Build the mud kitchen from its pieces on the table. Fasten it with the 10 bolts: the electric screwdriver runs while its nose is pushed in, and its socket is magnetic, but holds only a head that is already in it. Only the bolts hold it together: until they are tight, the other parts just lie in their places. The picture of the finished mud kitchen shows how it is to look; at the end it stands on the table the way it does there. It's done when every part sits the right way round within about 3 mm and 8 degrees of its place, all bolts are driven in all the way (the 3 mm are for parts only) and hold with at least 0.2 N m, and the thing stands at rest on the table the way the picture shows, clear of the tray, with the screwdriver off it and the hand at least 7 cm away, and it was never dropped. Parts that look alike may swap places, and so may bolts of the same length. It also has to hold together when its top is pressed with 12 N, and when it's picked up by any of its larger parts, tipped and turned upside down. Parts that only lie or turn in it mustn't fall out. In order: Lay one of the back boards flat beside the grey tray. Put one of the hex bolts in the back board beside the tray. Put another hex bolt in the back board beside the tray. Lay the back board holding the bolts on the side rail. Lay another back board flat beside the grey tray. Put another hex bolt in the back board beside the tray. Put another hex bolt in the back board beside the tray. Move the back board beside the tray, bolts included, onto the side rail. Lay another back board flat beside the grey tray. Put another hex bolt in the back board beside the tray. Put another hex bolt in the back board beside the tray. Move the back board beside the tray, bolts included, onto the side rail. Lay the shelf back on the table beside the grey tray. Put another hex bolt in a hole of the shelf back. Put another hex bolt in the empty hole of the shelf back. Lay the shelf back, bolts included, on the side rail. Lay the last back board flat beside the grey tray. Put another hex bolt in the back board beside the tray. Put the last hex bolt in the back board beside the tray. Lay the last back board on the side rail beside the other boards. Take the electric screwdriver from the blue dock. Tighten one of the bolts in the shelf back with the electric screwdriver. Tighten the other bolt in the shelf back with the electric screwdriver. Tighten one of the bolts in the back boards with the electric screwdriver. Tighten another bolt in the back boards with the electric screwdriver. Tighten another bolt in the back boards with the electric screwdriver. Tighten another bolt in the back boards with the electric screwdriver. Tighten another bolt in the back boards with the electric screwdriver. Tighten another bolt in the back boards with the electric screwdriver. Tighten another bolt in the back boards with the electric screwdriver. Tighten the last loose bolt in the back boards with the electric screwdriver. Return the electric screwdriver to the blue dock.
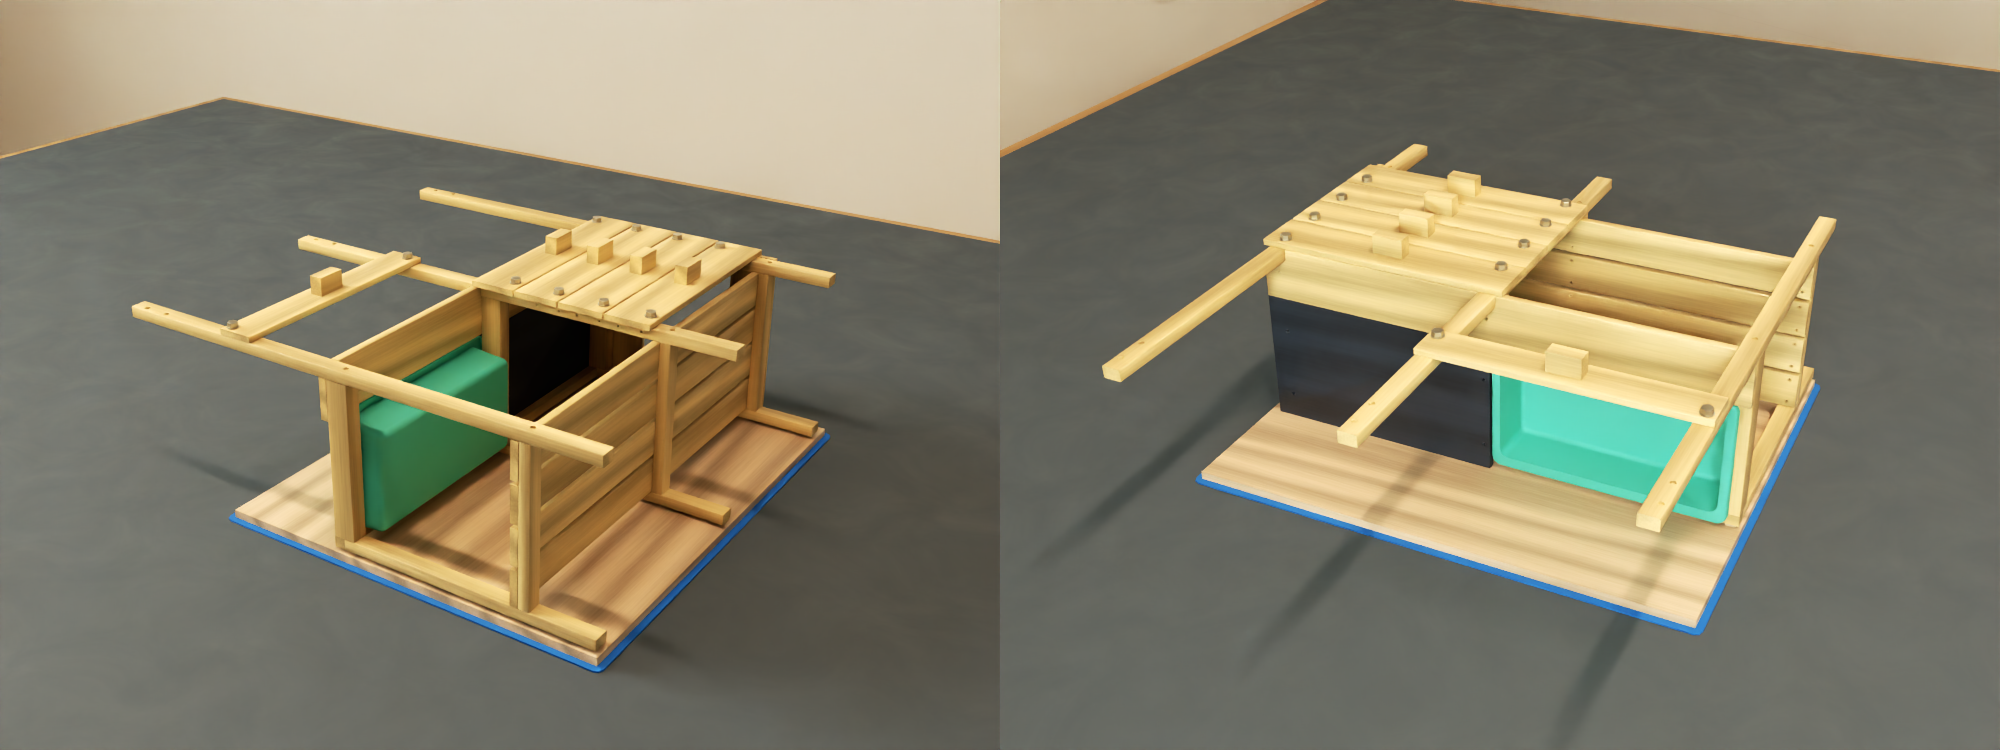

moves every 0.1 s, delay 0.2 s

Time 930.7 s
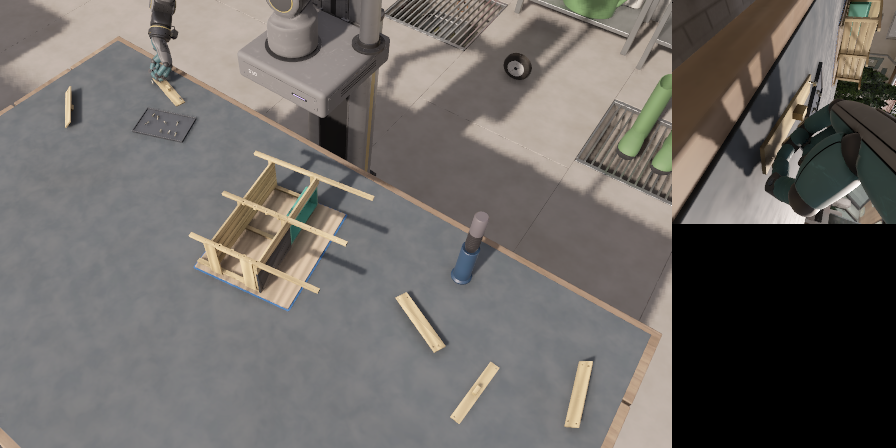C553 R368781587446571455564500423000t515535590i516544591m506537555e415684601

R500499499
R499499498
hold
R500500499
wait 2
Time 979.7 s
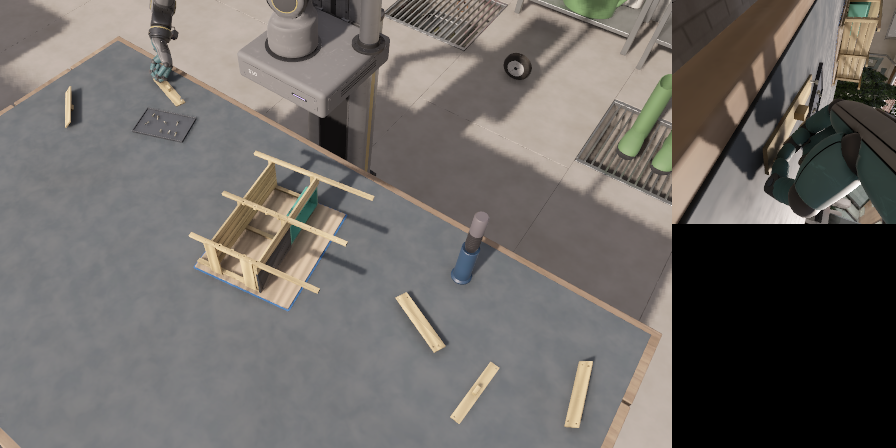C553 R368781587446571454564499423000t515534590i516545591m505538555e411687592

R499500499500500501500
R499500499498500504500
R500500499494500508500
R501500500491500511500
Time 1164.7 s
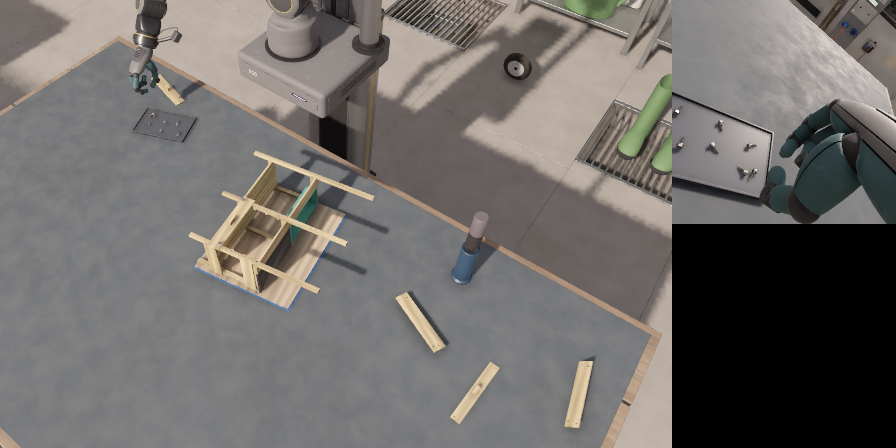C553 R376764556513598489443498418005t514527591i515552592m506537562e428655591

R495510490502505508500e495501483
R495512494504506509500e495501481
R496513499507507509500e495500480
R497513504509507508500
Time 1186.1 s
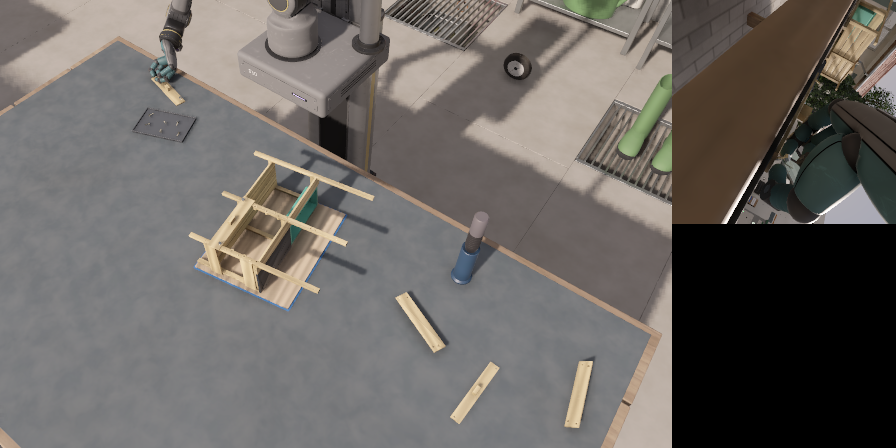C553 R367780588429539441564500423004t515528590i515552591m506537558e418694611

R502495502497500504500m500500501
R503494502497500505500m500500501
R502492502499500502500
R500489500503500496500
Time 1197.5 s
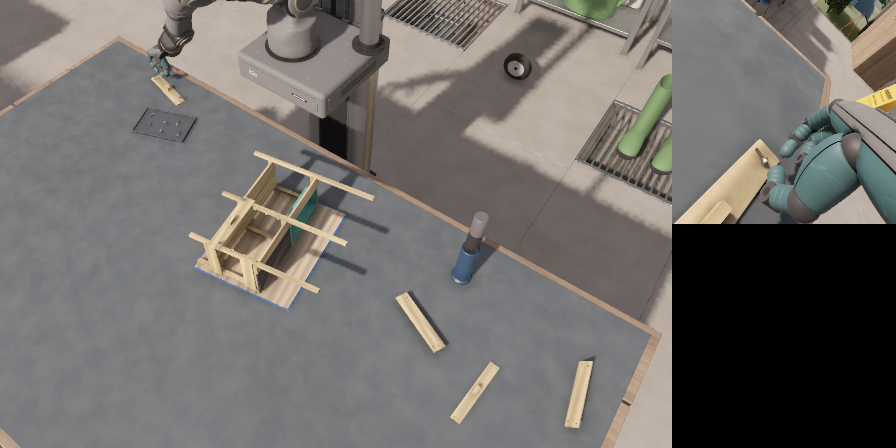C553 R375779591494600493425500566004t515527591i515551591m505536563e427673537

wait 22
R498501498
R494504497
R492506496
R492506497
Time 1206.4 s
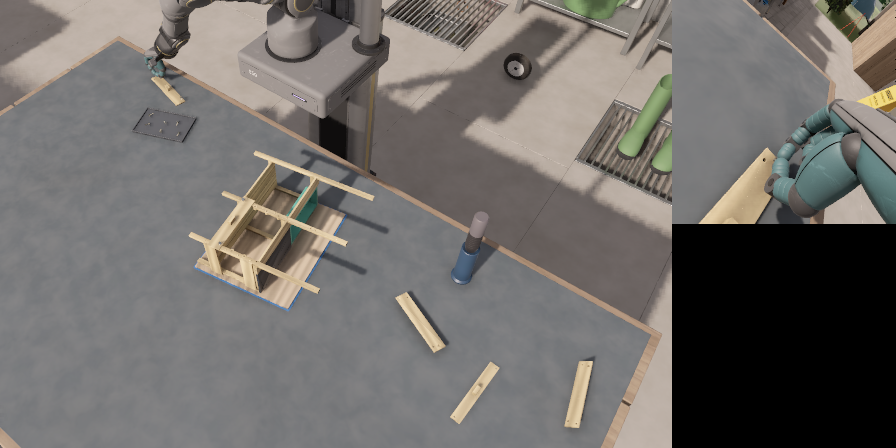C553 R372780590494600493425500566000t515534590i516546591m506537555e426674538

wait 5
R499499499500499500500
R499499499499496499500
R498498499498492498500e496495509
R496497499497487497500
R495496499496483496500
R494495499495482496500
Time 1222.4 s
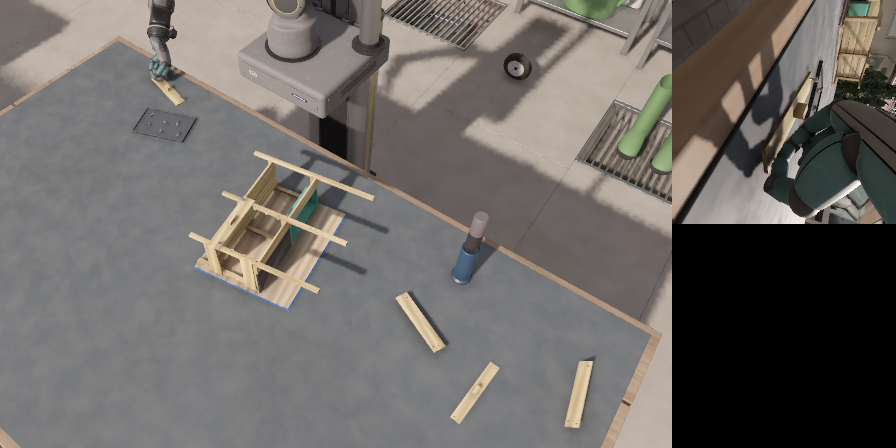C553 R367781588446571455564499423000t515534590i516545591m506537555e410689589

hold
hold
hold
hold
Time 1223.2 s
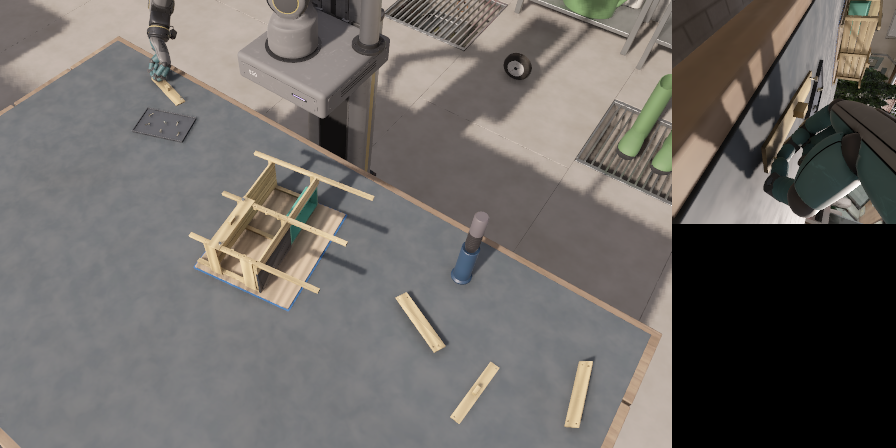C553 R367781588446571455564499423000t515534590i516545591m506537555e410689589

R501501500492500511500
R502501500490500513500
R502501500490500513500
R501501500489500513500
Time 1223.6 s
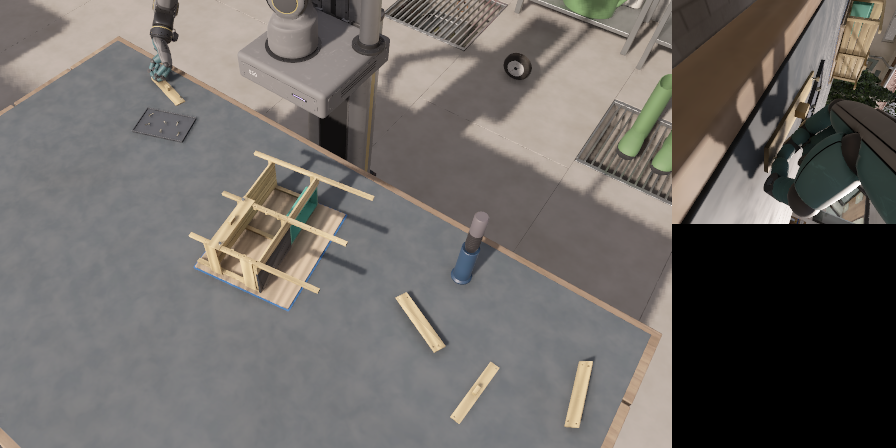C553 R367781588440562450564500423000t515534590i516545591m506537555e410690591

R501501500489500513500
R501500500489500514500
R501500500492500511500
R501500500495500507500
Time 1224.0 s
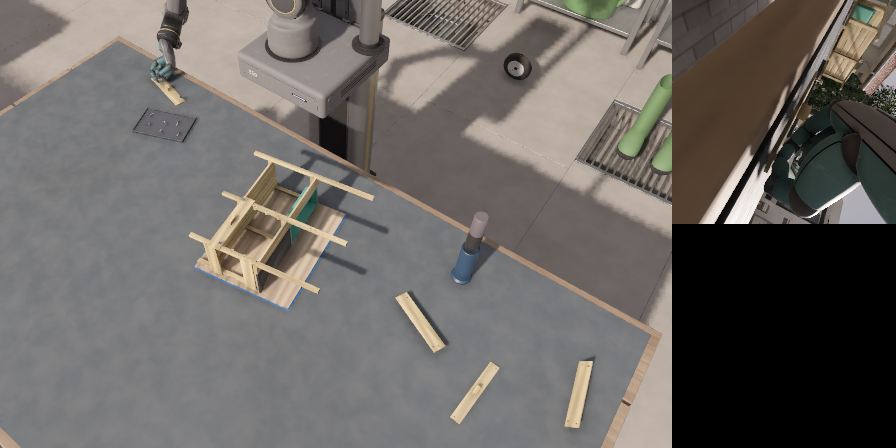C553 R367780588431544442564499423000t515534590i516545591m506537555e411695597

hold
hold
hold
hold
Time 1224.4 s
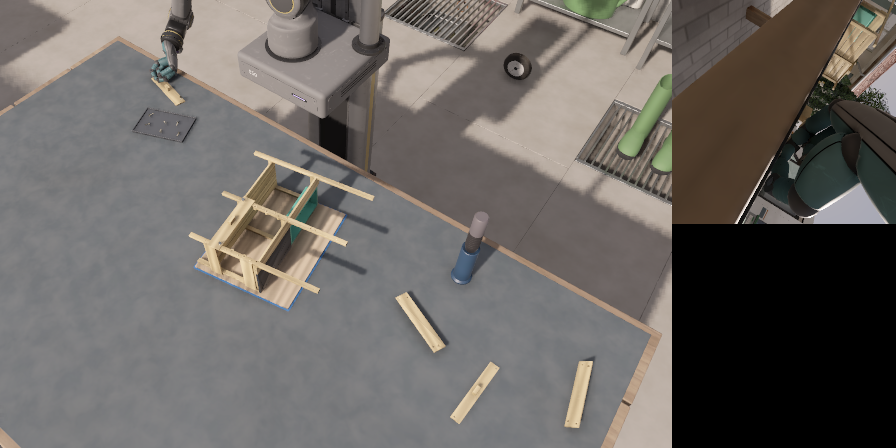C553 R367780588428534440564500423000t515534590i516545591m506537555e412698600

Rt500501500
Rt500501500i500499500
Rt500499500i500501500
Rt500498500i500502500
Rt500497500i500503500
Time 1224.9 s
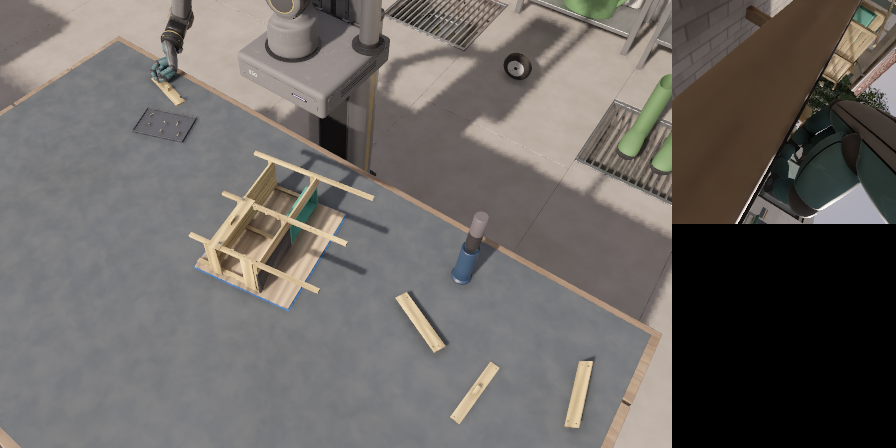C553 R368780588428534440564500423000t515534590i516545591m506537555e412698600

Rt500497500i500503500m500500502
hold
hold
hold
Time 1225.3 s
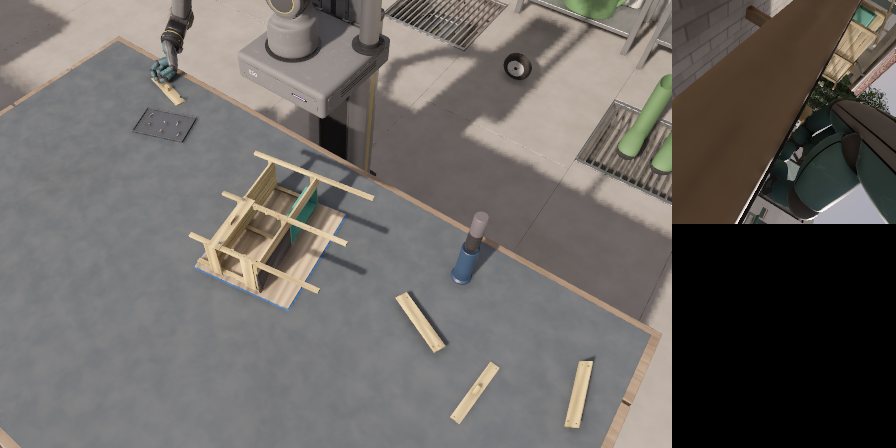C553 R368780588428534440564500423000t515532590i516547591m506537556e412698600

hold
Rt500496500i499504500m500500501
Rm500500503
Rm500500504
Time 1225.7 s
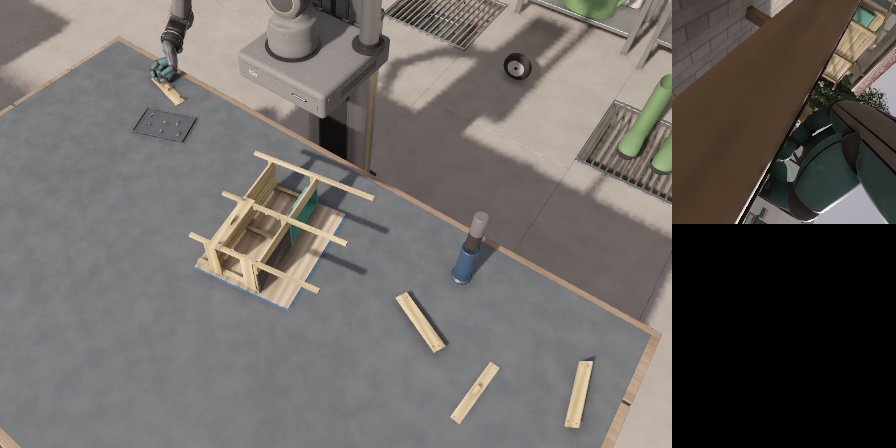C553 R368780588428534440564500423000t515531590i516548591m506537557e412698600

Rt500498501
R500499500
R501497501499500502500m499500501
R502495502498500503500
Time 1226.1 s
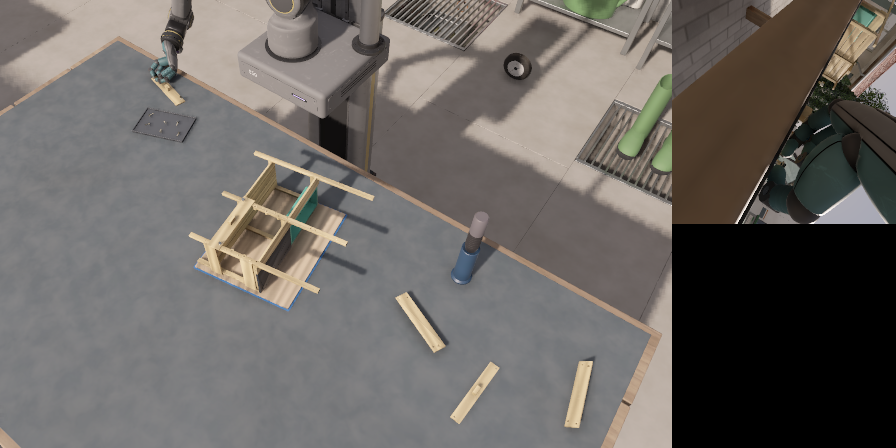C553 R368780588428534440564500423005t515527590i515552591m506537561e412698600

R502494504497500504500
R501492504498500502500m500500501
R500489502503500496500
R498486499508500489500
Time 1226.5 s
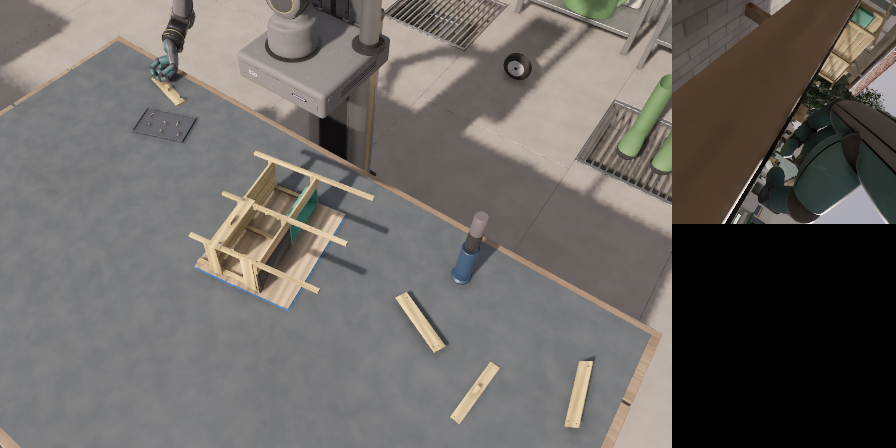C553 R368779589427531439564500423006t515526591i515552591m505536562e413698601

R498485497512500485500
R498485497513500484500
R498484497512500485500
R498484496512500485500
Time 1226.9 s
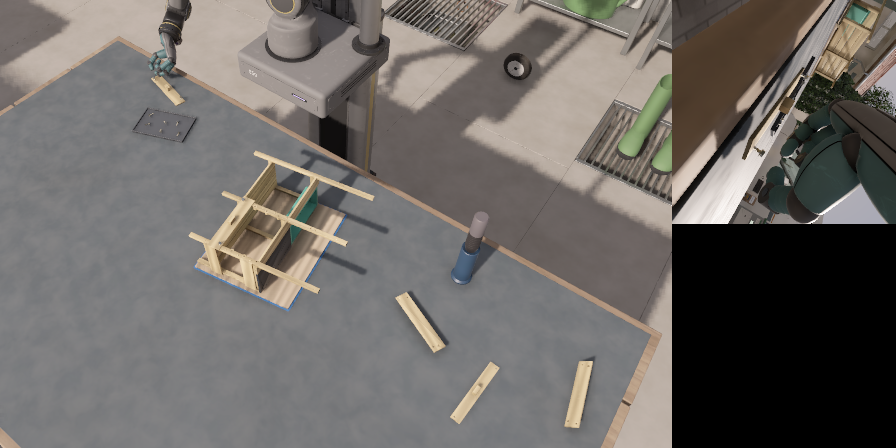C553 R368775589429539441564499423006t515526591i515552591m505536562e412691598

R498485495512500484500
R498487495511500486500
R499492497
hold
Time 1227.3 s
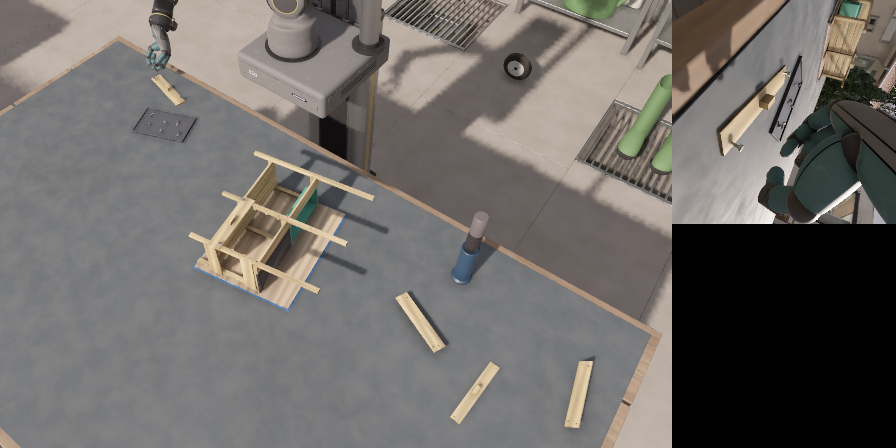C553 R367770589439561450563500423006t515526591i515552591m505536562e412681589

hold
hold
hold
hold
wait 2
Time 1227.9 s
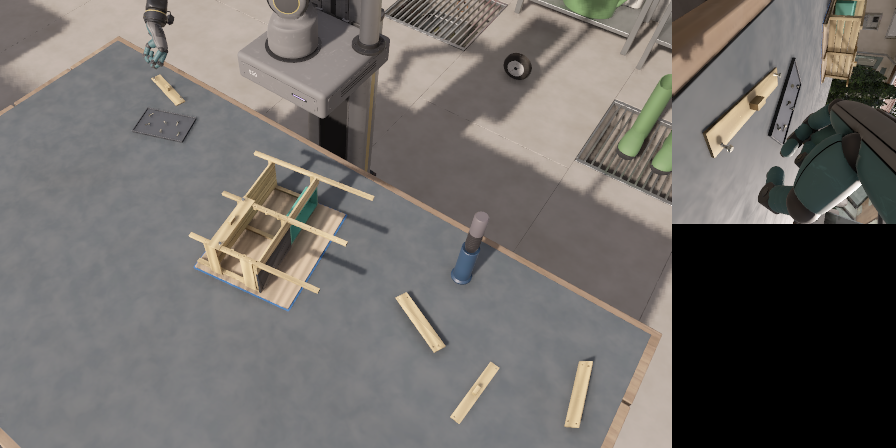C553 R367768588445570455563500423006t515526591i515552591m505536562e412678586

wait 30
R500499499501500499500t500499500i500501501
R499498498502500497500
R498497497503499495500t500498500i500503500
R497495495506499492500
R496493493508499489500t500498500
R496491492510499487500t499498500i499502500
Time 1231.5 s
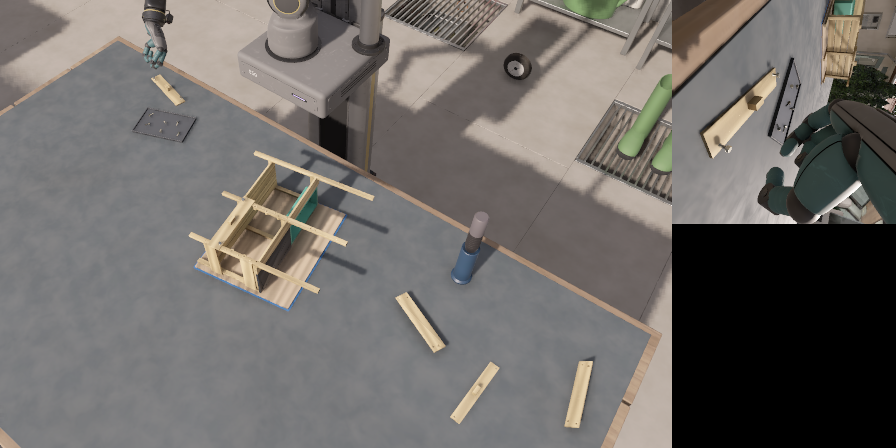C553 R367768587447573456564499423007t515525591i515554592m505536563e412678585

R497490491511499486500t499497500i499502500
R498490490512499485500
R499490488512499485500t500497500i500502500
R500490488512500485500i500502500
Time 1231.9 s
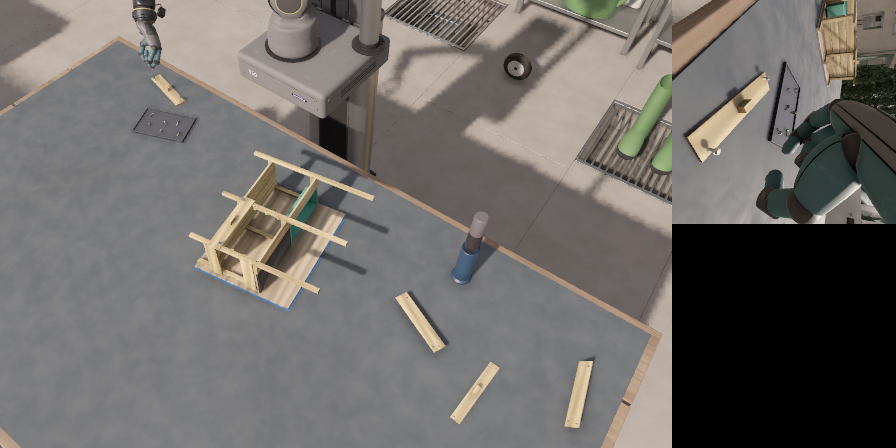C553 R366765585460585465565499424011t514523591i514556591m505536563e412676579

R500490488512500486500t500498500i500502500
R501490487512500486500
R502490487512500486500
R503491486511500486500
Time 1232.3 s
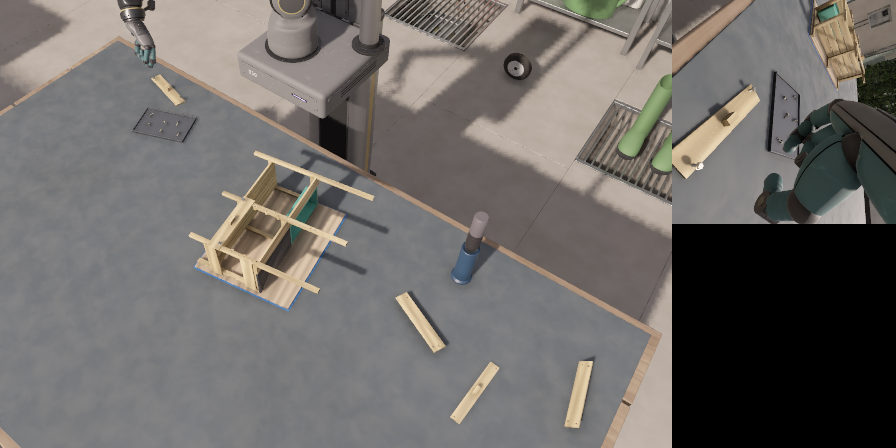C553 R367762581477595479565499424015t514520591i514559592m505536563e413675572

R504491486511500487500
R504493489509500489500
R503495492506500492500
R502498497503500496500
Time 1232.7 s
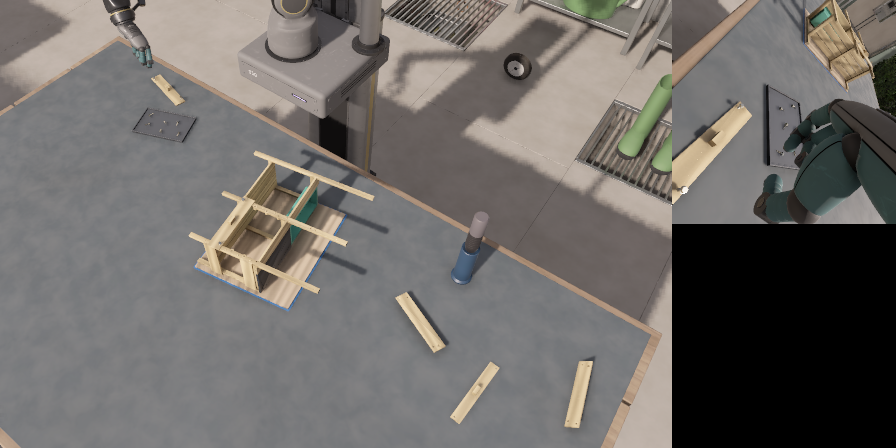C553 R368759577493600494565499424016t514520591i514559592m505536563e413675565

hold
hold
hold
hold
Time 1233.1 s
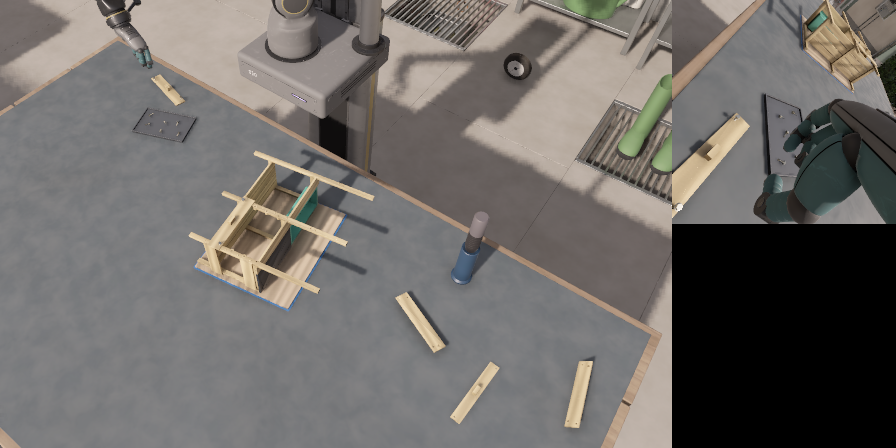C553 R370758575500600500565500424016t514520591i514559592m505536563e413676563

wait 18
R501501500
R504507501
R508515502
R514525504
R518532505
R519535505500501499500
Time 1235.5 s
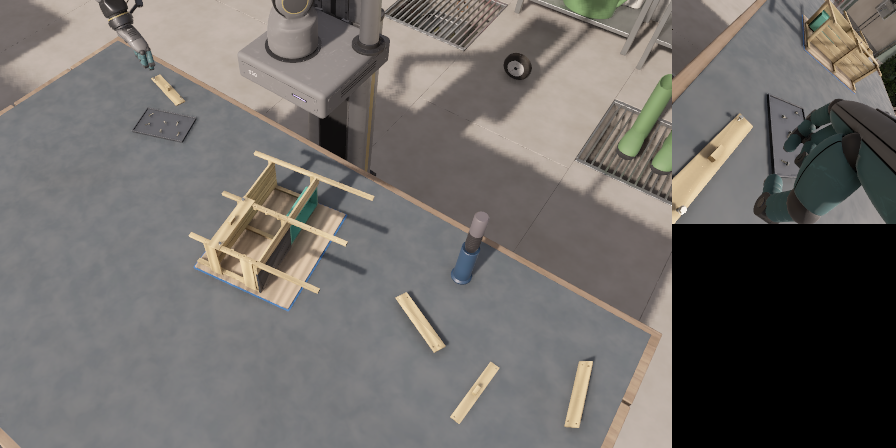C553 R371760576500600499565499424016t514520591i514559592m505536563e413676563

R517533504
R512528502
R507522501
R503517500
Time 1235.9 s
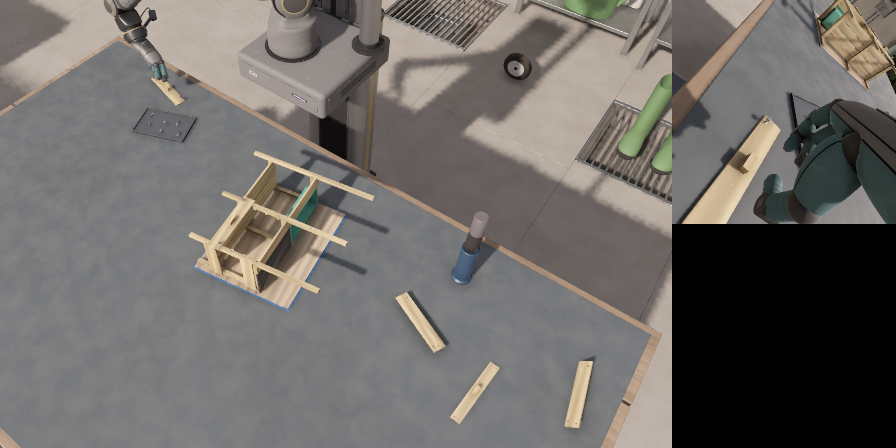C553 R377773578501600499564499423016t514520591i514559592m505536563e412680563

R501512500
R500509500
R500506500
R500505500
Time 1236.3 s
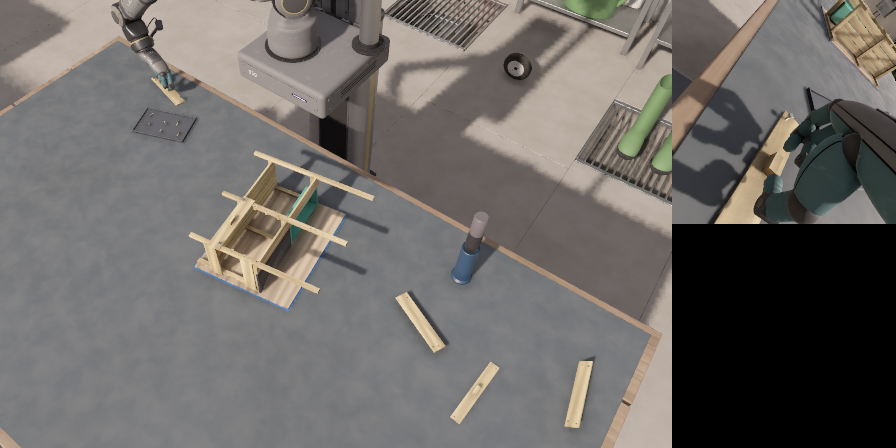C553 R379780578501600499564499423016t514520591i514559592m505536563e411684563

R500503499
R500502499
hold
hold
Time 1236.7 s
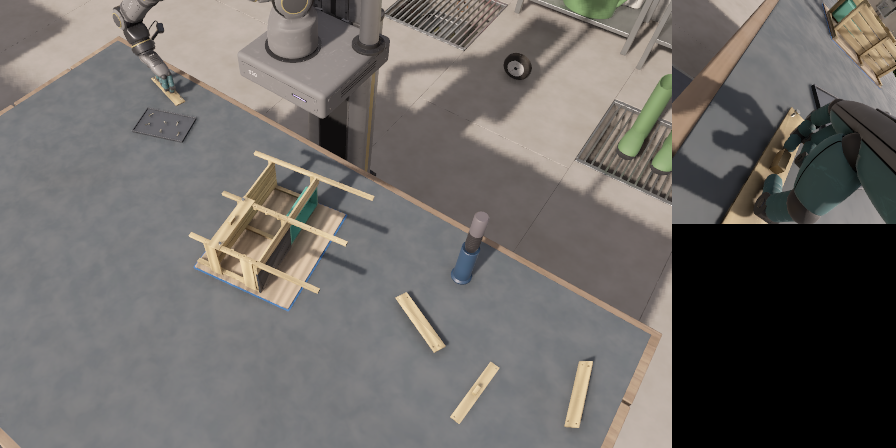C553 R379782578501600499564499423016t514520591i514559592m505536563e410685564

R500500500
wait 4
R499500499
R499501499
hold
R500500500
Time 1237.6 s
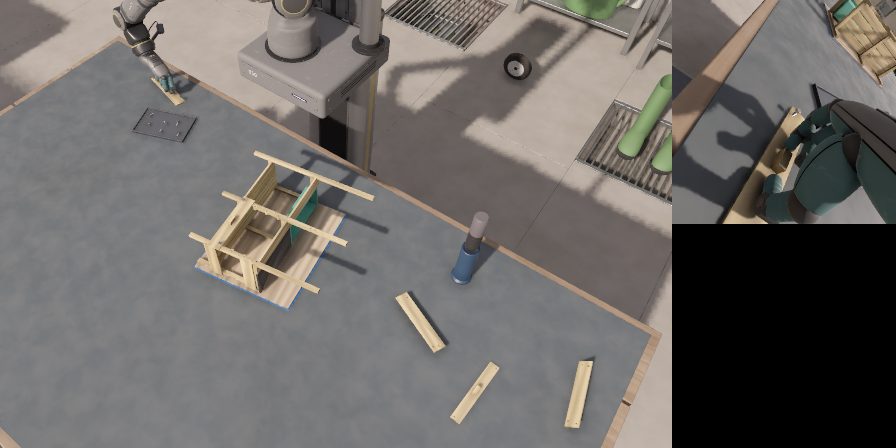C553 R379782578501600499564499423016t514520591i514559592m505536563e410686564

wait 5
R500501499
hold
hold
hold
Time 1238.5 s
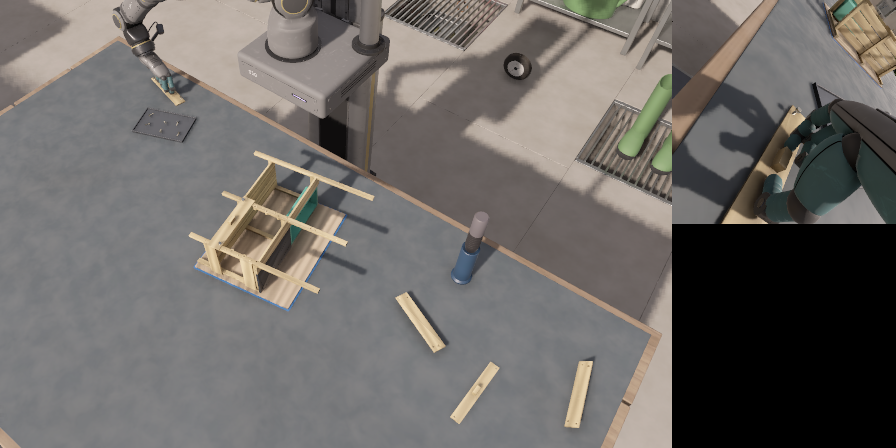C553 R379783578501600499564499423016t514520591i514559591m505536563e410686564

hold
Rt500499500
Ri499501501
hold
R500500500
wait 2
R500499500
Ri499502501
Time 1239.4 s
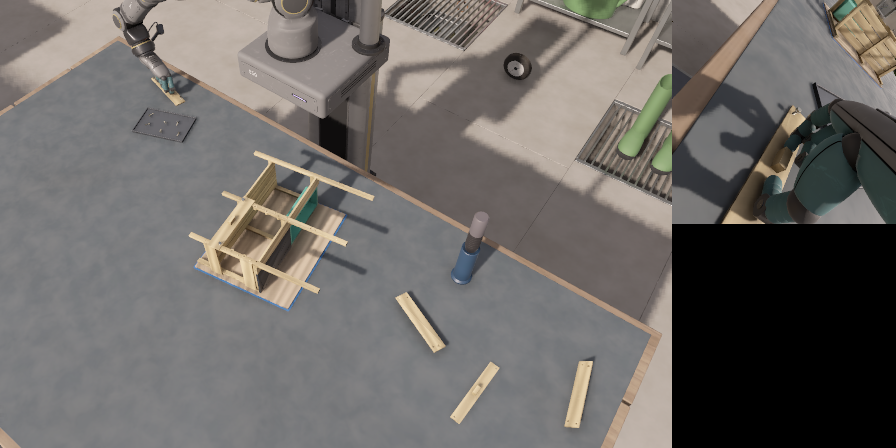C553 R379783578501600499564499423017t514519590i514559591m505536563e410686564

R502499499
R502500499
R502501499i500501500
hold
Ri500500499
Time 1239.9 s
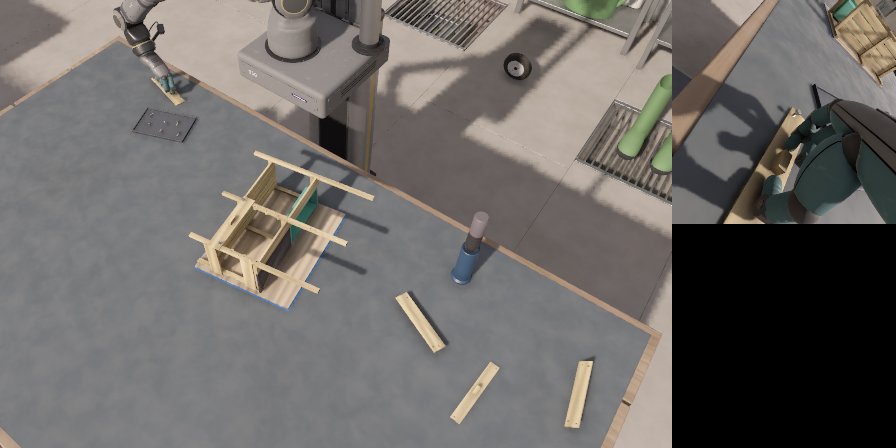C553 R379782578501600499564499423017t514519590i514560592m505536563e410686563

R500501500
hold
Rt500501500
hold
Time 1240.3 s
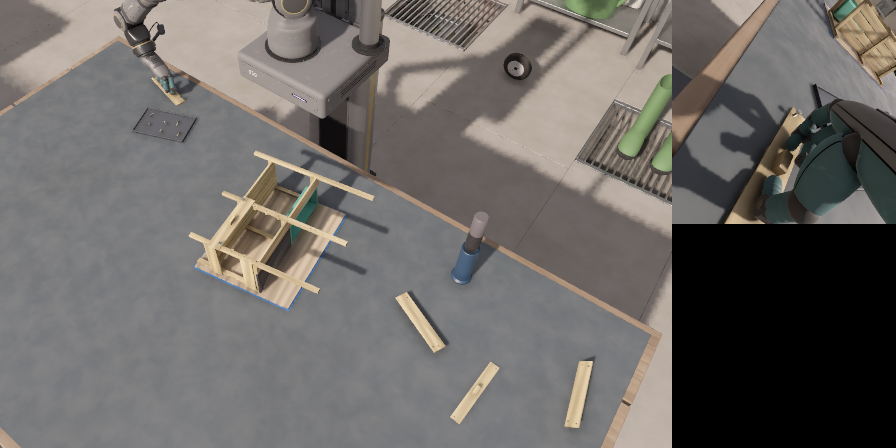C553 R380783578501600499564499423017t514519590i514560591m505536563e410686563

Rt500502500i500498500
Ri500499500
Rt500504499i500496499m500500498
Rt501505499i501495499m500500497
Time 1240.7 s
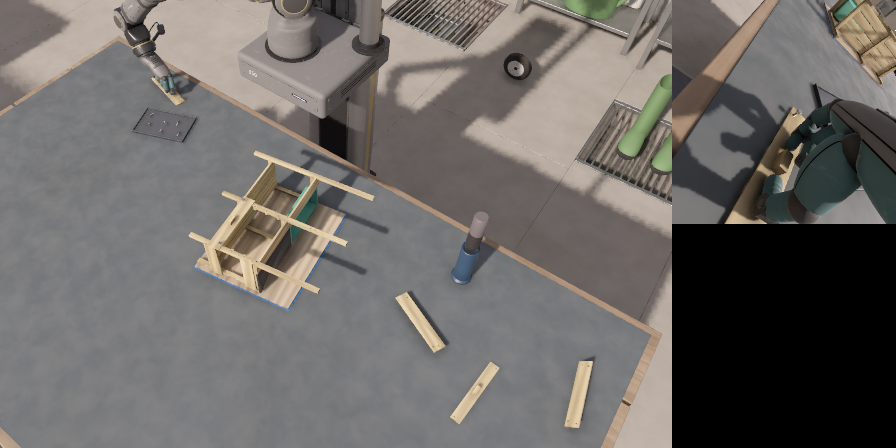C553 R380783578501600499564499423016t514520590i514560591m505536563e410686563

hold
Rt500504499i500497499m500500497
Ri500497499m500500497
Rt500503500
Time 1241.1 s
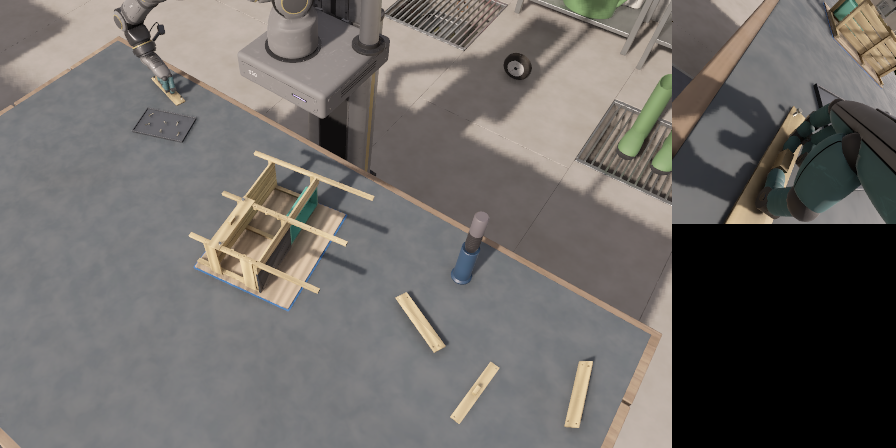C553 R380783578501600499564499423010t515524589i515556590m505537560e410686563

Ri500497500m500500497
Rt500503499
Ri500497500m500500498
Rt501504499i501496499m500500498
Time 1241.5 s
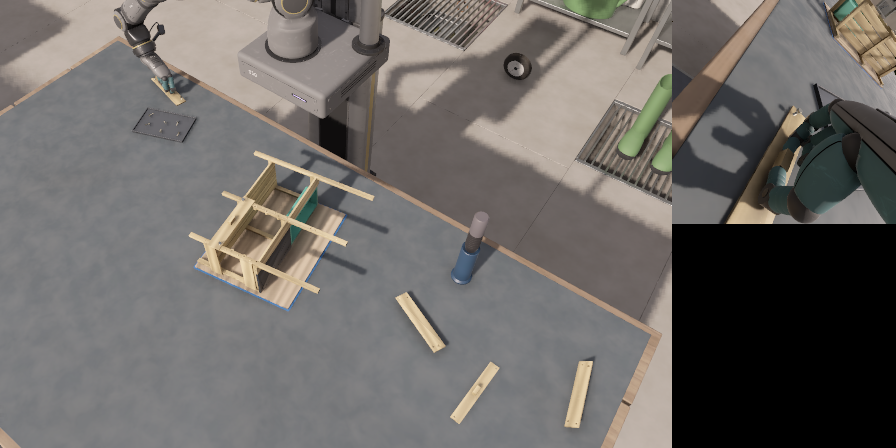C553 R380783578501600499564499423006t514526590i515554590m505537556e410686563

Rt500502500i500497500
Rt500501500i500498500m500501499
R501500500t500502499m500501501
Rt501504499i501496499m500501500
Ri501496498
Rt501505498m500500499
Ri501495498m500500499
hold
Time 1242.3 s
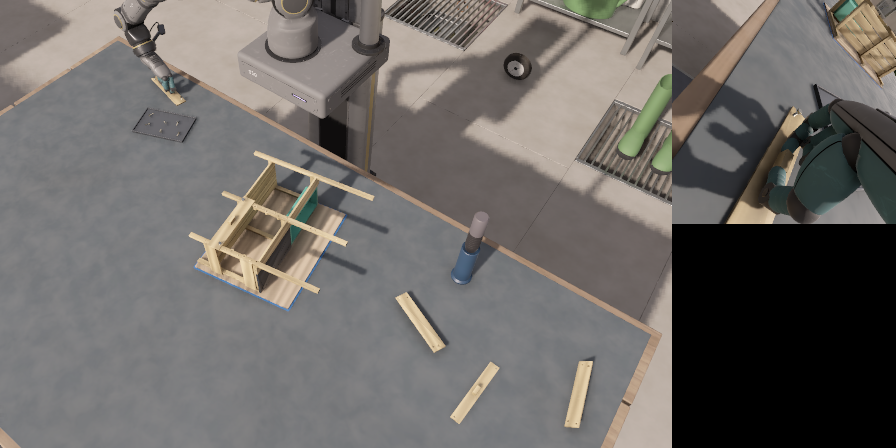C553 R380783578501600499564499423006t515527590i515553591m505538554e410686563

Rm500500499
hold
hold
hold
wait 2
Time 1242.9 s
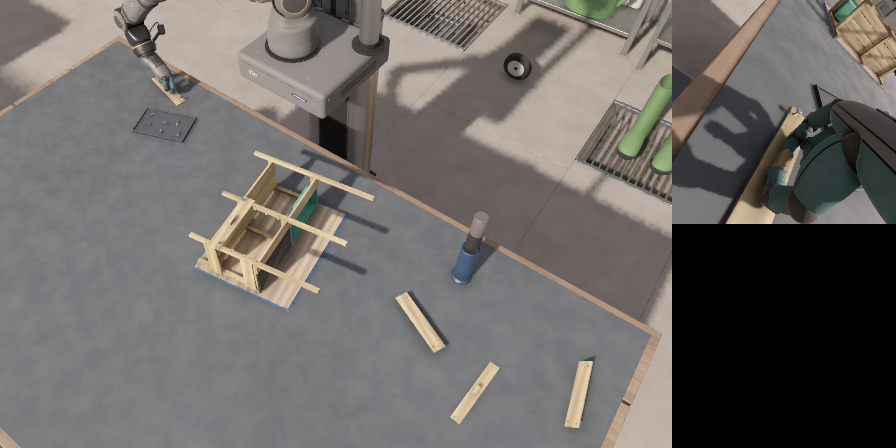C553 R380783578501600499564499423006t515527590i515553591m505538553e410686563

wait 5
R500499500
R501497500
R501494499
R501491499
R500489499t500505499
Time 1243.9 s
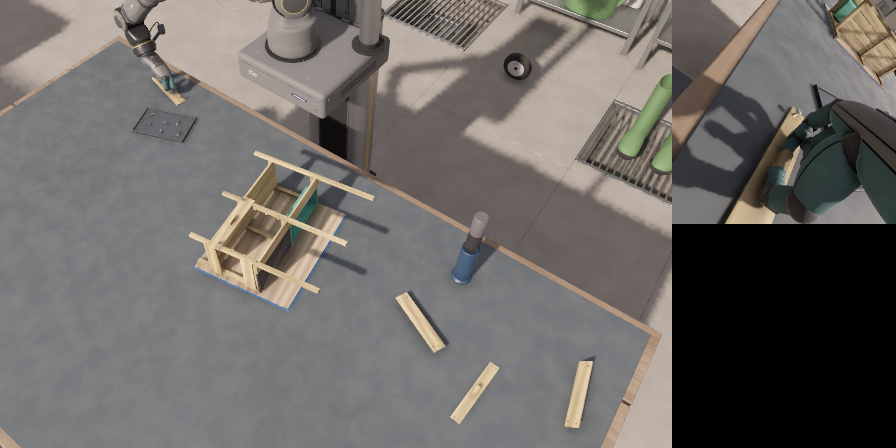C553 R380782578501600499564499423006t515527590i515553591m505538553e410685563

R499488498
R500488494500501500500t500505498
R502488490500503500500
R504487485500504500500
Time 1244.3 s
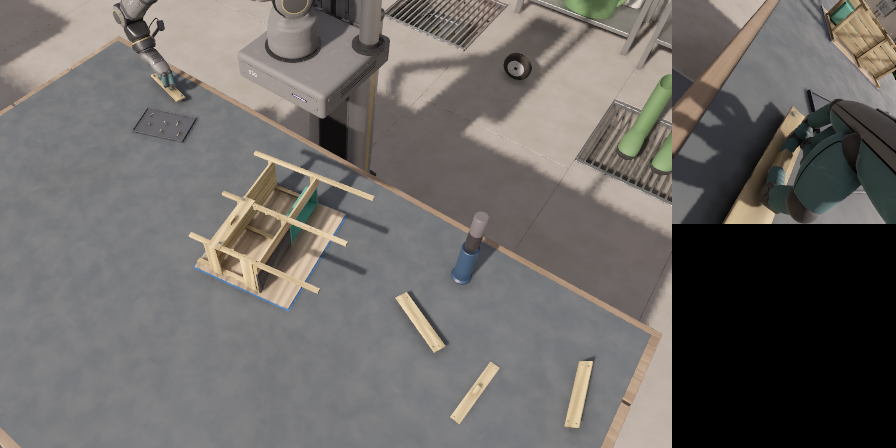C553 R380779578501600499564499423006t515527590i515553591m505538553e411683563

R506488482500505500500
R506489479500506500500
R506491479500507500500
R506493478500507500500
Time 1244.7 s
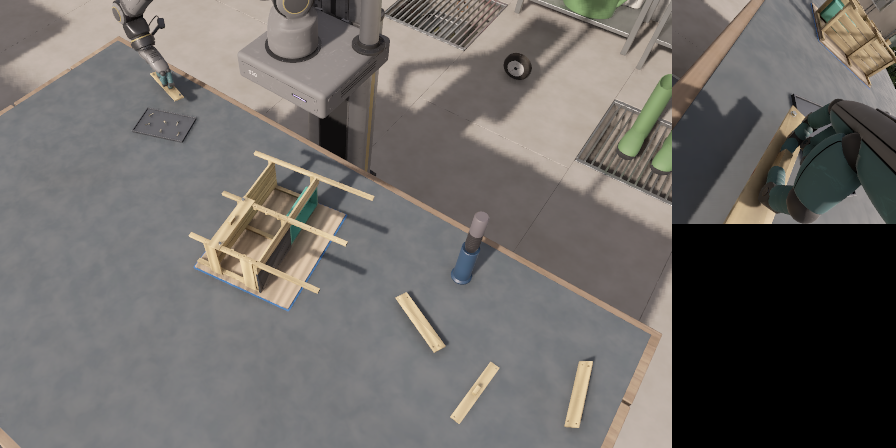C553 R381774573501600499560499420006t515527590i515553591m505538553e413678560

R507494477500506500500
R507496476500507500500
R508497476500507500500
R508498476499507500500
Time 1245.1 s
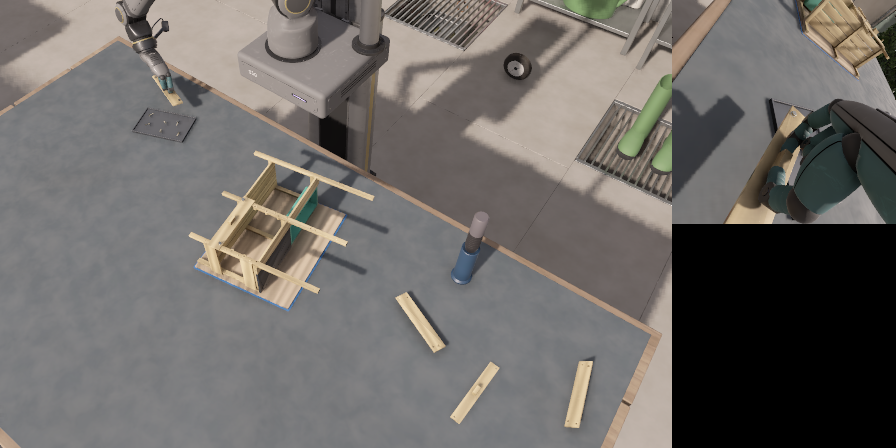C553 R384772565500600500553500415006t515527590i515553591m505538553e417672556

R508498476499506500500
R507499476500507500500
R507500475500507500500
R508500476500507500500
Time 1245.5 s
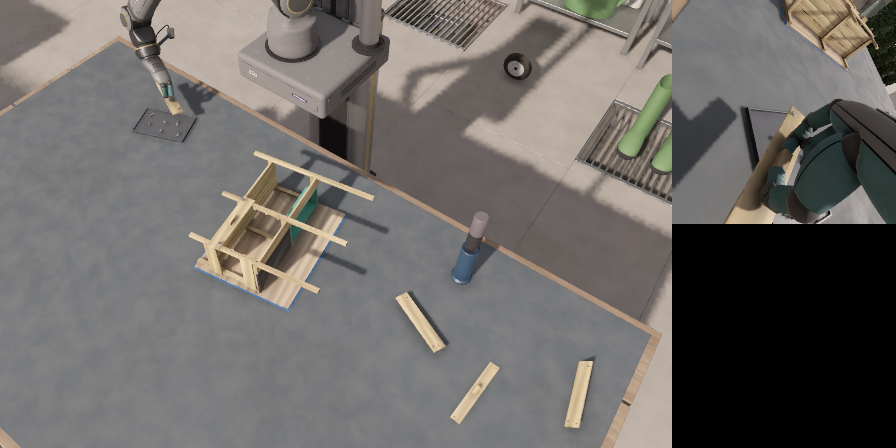C553 R387771557500600499546499411006t515527590i515553591m505538553e420668552

R509500476499506500500
R511500477500506500500
R511500477500507500500
R510500478500507500500
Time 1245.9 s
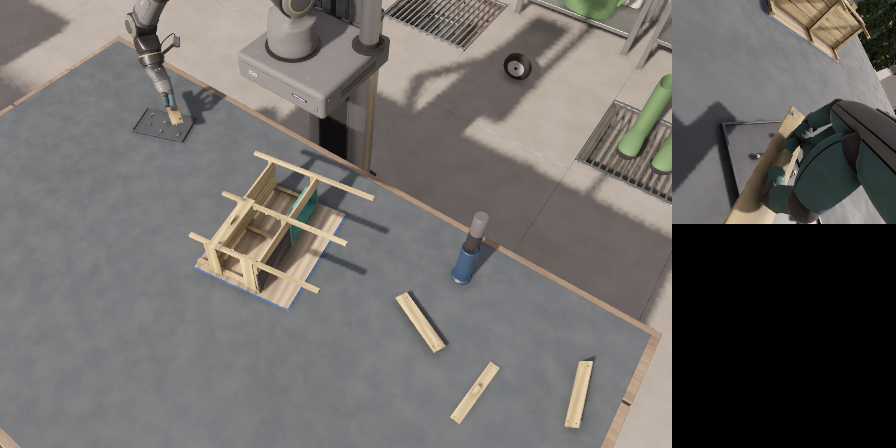C553 R390771548500600499538499407006t515527590i515553591m505538553e424665549

R508500478499507500500
R508500477499506500500
R508499476500506500500i500496499
R508499476500506500500
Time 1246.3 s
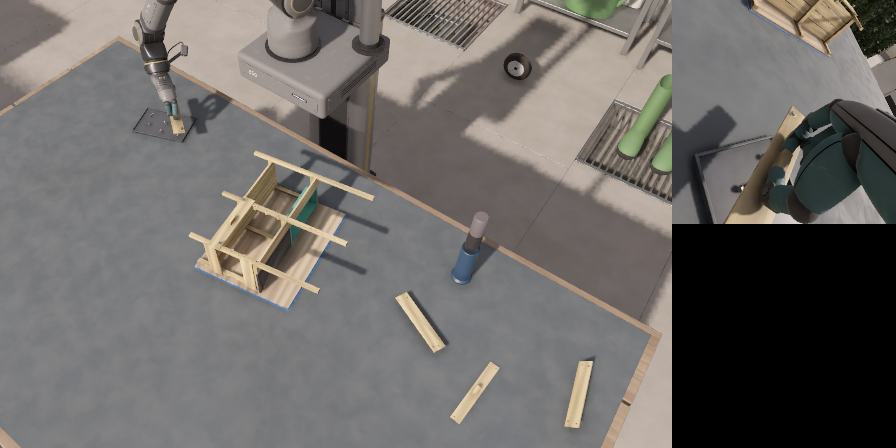C553 R394771541500600499531499405006t515527590i515553591m505538553e428662546

R509500476500507500500
R509500477500507501500t501505498i501495498
R509500477500507500500
R509500477499506500500
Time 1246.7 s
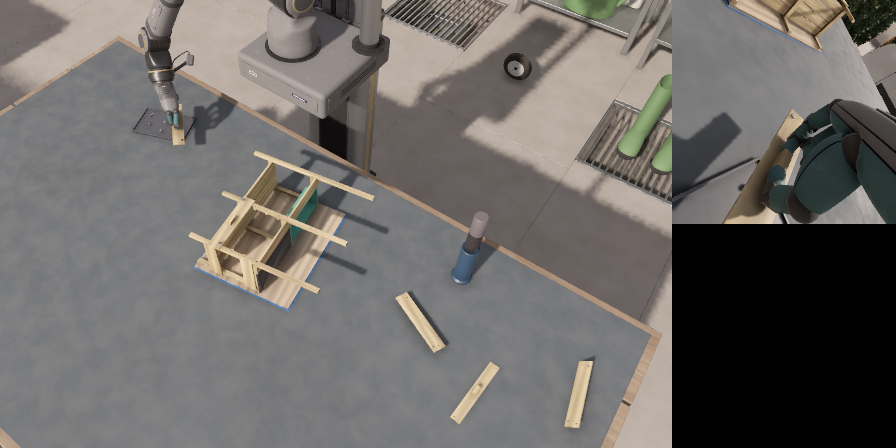C553 R397771532500600499523499403006t515527590i515553592m505538553e432660544

R510500478499506500500
R510500477500506500500
R509499477500507500500
R507499476500507501500t500506498
